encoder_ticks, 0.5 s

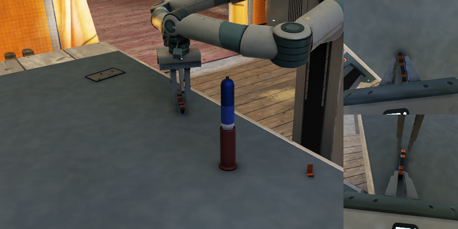R joints 66 46 -77 120 -114 49 9, 583 -55 40, 30 64 -71, 90 -43 0, 16. L joints 80 21 -78 89 -95 94 131, 632 47 51, -5 -10 -99, 90 -43 0, 26. Torso joints 580. Base. Camera 1254 1118 573, -43 -80 -42, -86 50 -6
2797,2576,1170,3416,756,2607,2149,16,2957,2289,1160,3062,966,3116,3539,26,580,0,0,2048

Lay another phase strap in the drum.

2789,2575,1155,3404,744,2587,2143,14,2956,2289,1159,3062,965,3115,3538,26,581,0,0,2048
